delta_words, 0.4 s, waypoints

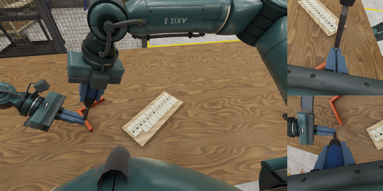R -146 250 237, -42 91 -1, 83 39 41, 29. L -212 367 237, 80 60 2, -1 4 -100, 2. Base. Camera 482, 0 72 69, 100 0 0

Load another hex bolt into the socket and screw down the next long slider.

R left 1 down 2 tipnear 1 close 28 L right 3 up 7 tipaway 0 close 2 B500500500
